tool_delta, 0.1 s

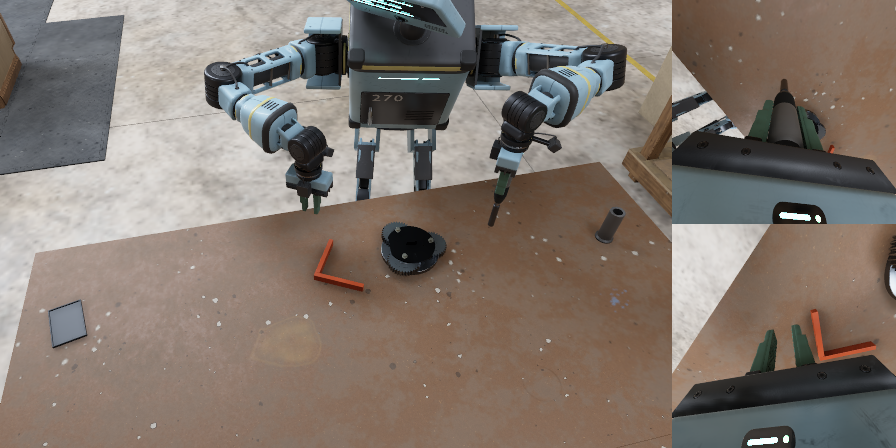R -74 965 970, 0 100 0, 94 0 -35, 23. L 398 848 928, 0 100 -1, -42 0 -91, 31. Base. Camera 1078, -1 73 69, 100 1 0

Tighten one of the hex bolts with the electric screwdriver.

R500500500500500500500 L455527505500500500488 B500500500
